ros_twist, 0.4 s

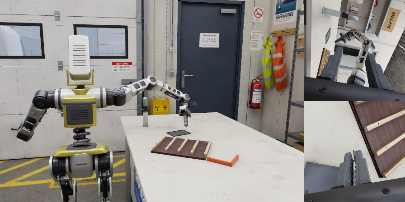R 105 -687 844, -63 14 -77, -58 57 58, 6. L 400 73 971, 0 -100 0, 0 0 100, 40. Base. Camera -1454 -124 1301, 96 -20 -17, -20 -98 0

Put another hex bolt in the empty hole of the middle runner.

right_twist: {linear: {x: -0.072, y: 0.006, z: 0.010}, angular: {x: 0.57, y: -0.23, z: 0.35}}
right_gripper: {position: 0.000}
left_twist: {linear: {x: 0.000, y: 0.000, z: 0.000}, angular: {x: 0.00, y: 0.00, z: 0.00}}
left_gripper: {position: 0.040}
cmd_vel: {linear: {x: 0.000, y: 0.000}, angular: {z: 0.000}}
